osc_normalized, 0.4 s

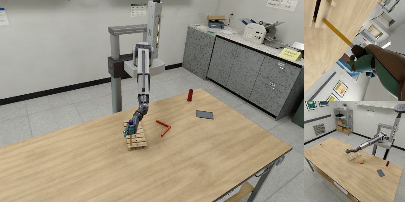R 693 -507 928, -8 -99 -12, 98 -5 -19, 0, tips 36 64 102, 19 31 73, 5 29 74, -8 26 68, -20 28 66. Base. Camera 1592 -908 1815, -69 47 -55, 52 85 6

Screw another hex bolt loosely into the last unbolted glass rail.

[0.002, 0.002, 0.018, 0.000, 0.000, 0.000, 1.00, 0.000, 0.000, 0.000, 0.000, 0.000, 0.000, 0.000, 0.000, 0.000, 0.000, 0.000, 0.000, 0.000, 0.000, 0.000, 0.000, 0.000, 0.000]
